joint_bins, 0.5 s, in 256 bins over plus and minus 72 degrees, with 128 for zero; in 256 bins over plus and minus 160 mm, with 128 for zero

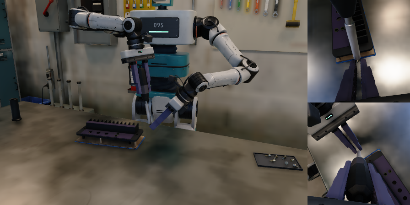R joints 99 18 -97 96 -84 73 30, 457 17 225, 8 19 -98, 74 -67 -7, 33. L joints 43 39 -56 91 -92 63 -61, 472 64 79, 3 -67 -75, -100 4 -7, 9. Torso joints 396. Base. Camera 1460 332 495, -92 -25 -29, -26 97 0

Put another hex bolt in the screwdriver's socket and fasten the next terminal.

135 132 127 128 136 139 161 0 131 138 130 129 132 137 163 19 128 128 128 128
